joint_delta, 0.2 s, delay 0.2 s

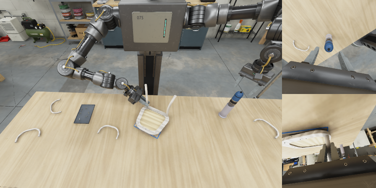R joints 53 38 -93 120 -21 -25 61, 399 -13 64, 21 76 -61, -96 27 1, 12. L joints 124 67 -123 113 -84 11 -97, 425 476 240, 0 0 -100, -77 -63 0, 64. Torso joints 735. Base. Camera 910 -15 713, -67 -5 -74, -5 100 -2

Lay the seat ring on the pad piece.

R506497499501491499505524 L475491443494571466502484 T498 B500500500
